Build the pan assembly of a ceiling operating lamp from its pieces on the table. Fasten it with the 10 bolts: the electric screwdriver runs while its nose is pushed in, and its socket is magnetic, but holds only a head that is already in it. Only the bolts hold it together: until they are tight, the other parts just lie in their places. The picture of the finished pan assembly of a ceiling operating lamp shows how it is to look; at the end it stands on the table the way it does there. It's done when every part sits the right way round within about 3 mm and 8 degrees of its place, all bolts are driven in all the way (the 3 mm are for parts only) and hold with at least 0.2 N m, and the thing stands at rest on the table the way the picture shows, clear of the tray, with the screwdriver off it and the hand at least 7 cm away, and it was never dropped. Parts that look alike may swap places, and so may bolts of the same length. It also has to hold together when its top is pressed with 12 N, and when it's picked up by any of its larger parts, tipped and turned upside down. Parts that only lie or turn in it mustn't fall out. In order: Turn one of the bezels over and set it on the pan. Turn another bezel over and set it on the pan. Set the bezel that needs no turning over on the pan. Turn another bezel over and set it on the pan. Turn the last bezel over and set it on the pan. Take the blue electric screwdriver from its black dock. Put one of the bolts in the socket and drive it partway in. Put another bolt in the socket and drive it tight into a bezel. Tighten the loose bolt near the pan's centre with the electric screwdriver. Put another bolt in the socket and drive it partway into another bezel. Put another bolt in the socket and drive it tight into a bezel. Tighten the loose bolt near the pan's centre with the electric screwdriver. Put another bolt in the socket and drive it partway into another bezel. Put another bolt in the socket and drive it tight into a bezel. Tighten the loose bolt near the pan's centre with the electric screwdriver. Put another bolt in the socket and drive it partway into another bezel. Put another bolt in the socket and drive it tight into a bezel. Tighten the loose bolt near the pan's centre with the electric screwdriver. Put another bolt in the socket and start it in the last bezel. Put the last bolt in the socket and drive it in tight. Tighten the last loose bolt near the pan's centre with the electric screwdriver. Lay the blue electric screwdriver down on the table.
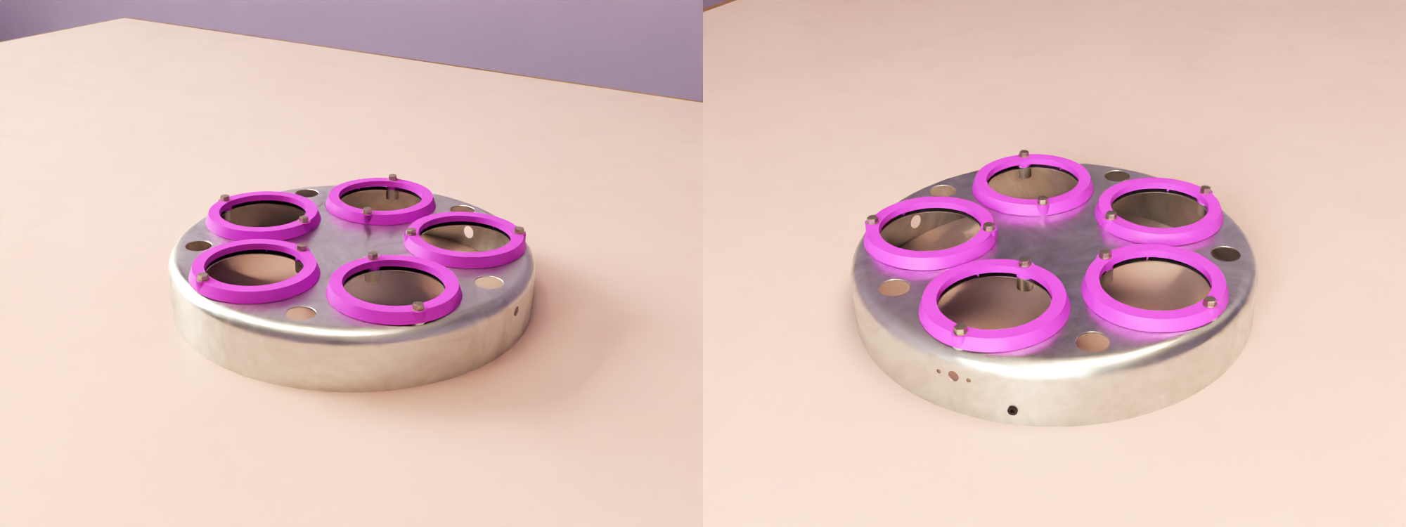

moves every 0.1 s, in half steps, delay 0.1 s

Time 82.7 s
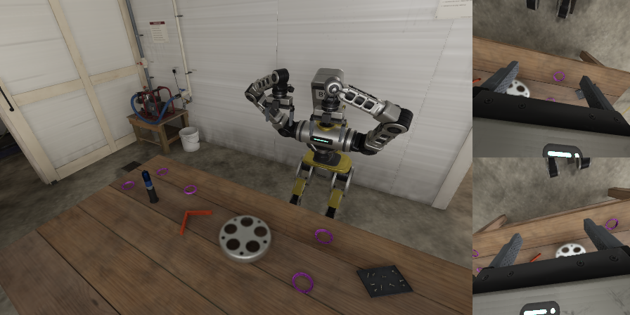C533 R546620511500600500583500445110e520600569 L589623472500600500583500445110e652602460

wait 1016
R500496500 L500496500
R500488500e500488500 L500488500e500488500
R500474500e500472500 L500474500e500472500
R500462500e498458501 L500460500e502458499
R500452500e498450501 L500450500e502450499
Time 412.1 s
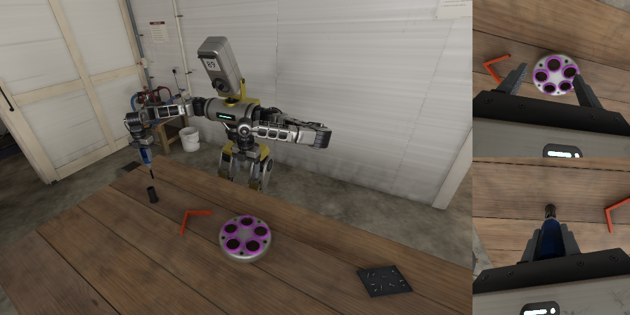C533 R384650498499600499595500470033e368617567 L504650453500600500585500447082e575610453

R557498583
R553494577
R543498565
R530496545
R517498522
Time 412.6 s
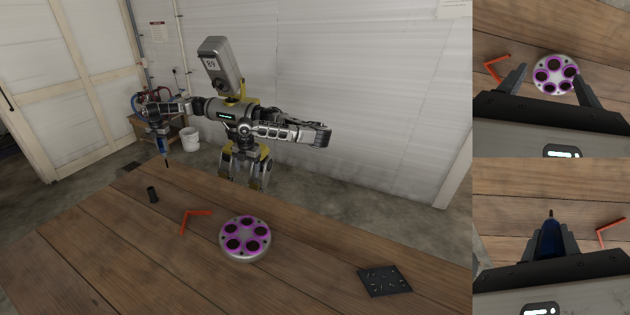C533 R397650517499600499595500470033e367616580 L504650453500600500585500447082e575609453

hold
hold
hold
R500498500
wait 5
B500500499
R499498503 L497500499 B499500495
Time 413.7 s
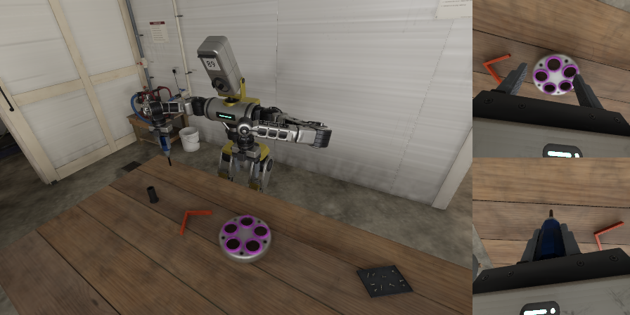C533 R399650519500600500595500470033e367616581 L504650453500600500585500447082e575609453

R498498508500502500500 L493500500500502500500 B496500488
R494498516500504500500 L484500501500504500500 B494500480
R493496522500506500500 L478498500500506500500 B492500472
R492498524500508500500 L476500499500506500500 B490500465
R492498524500508500500 L475500502500508500500 B487501458
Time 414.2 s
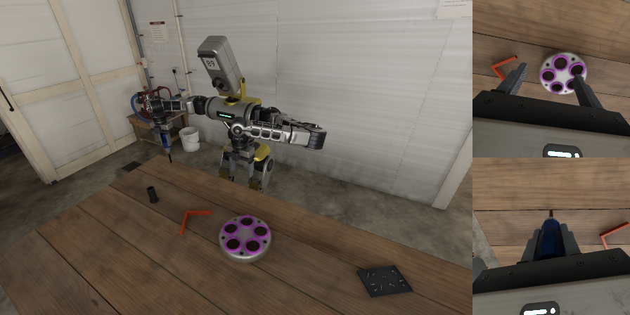C533 R397650532500600500592500460033e373616599 L495650455500600500579500439082e564609447

R495498525500506500500 L476500504500508500500 B485501451
R496496524500506500500 L478500503500506500500 B484501444
R498498523500506500500 L478500503500506500500 B483501439
R498498523500506500500 L479500504500506500500 B481501434
R499498520501506502500 L483500507 B479501429
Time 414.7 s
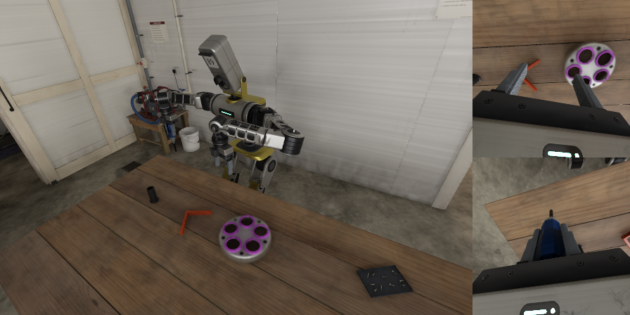C533 R399650565500600500578500438033e394615638 L474650465500600500560500420082e538608441

R500496519 L486498507500504500500 B478501425
R503498515500504500500 L487498506500504500500 B477502422
R503498512 L489500505501504502500 B477502419
R504498509500504500500 L492500505499504503500 B476502417
R503498508 L493500504 B476502416
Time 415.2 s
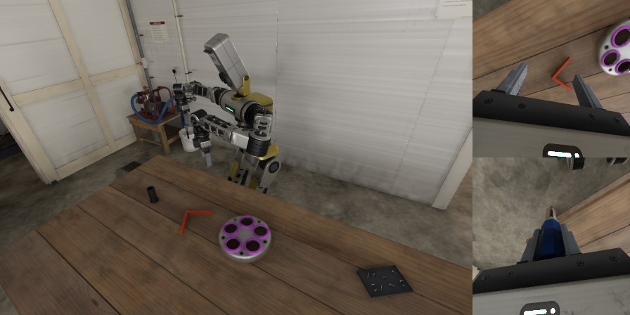C533 R414650605499600500554500416033e434615676 L454650487500600500531500405082e507608444

R503498508 L496500505500502500500 B475502415
L497500502 B476502415
B476502416
L502500499 B476502418
R498496497 L504500495 B477501421
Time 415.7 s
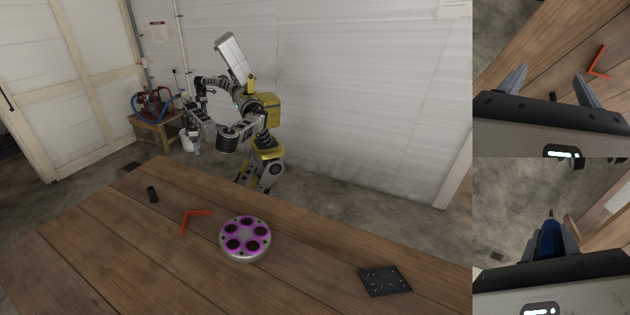C533 R443650639499600500524500403033e484615700 L442650514500600500499500400082e479608457

R496496493 L506500494500498500500 B478501424
R492498491500498500500 L504500492 B479501427
R492498491500496500500 L505500489500496500500 B480502432
R493498490500496500500 L506500487 B482501437
R490498488500496500500 L505500482501496502500 B483501442
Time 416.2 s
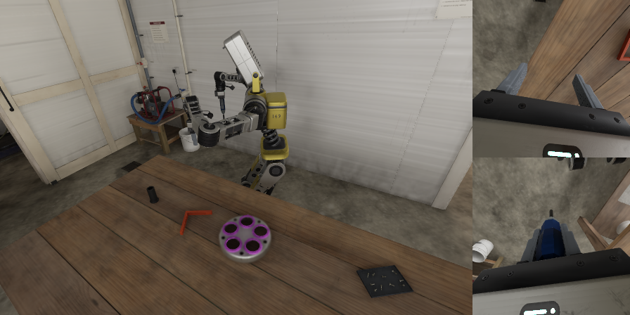C533 R473650657499600500499500400033e526615706 L441650537500600500474500403082e462608471

R485498488502496499500 L505500482500496500500 B485501448
R485498488502494499500 L507500481500494500500 B487501455
R482498488500494500500 L506500480500494500500 B489500462
R480498487498494501500 L506500480500494500500 B491500469
R480498487500494500500 L506500480500494500500 B493500476
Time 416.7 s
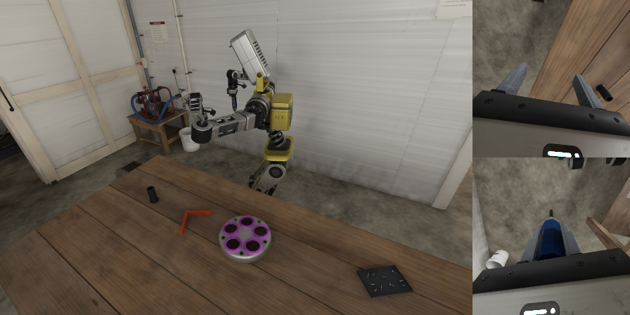C533 R491650663500600500486500401033e547616705 L444650547500600500462500407082e457609478

R478498485500494500500 L505500475500492500500 B495500484
R477498487500494500500 L507502474500492500500 B498500492
R480498487500492500500 L507500474500494500500 B498500498
R481498489 L506500480500494500500 B493500500
R487498492500496500500 L505500485 B484500500
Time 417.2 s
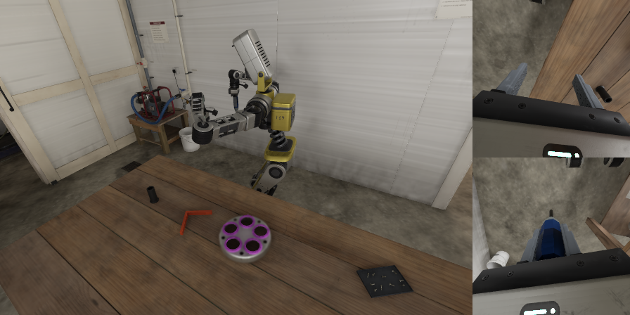C533 R491650661500600500489500401033e545616703 L446650544500600500464500407082e461610474

R497496495 L504498492500498500500 B476500500
B468500499
L502500499 B461500499
L502500499 B455500500
R502496499 B449500500
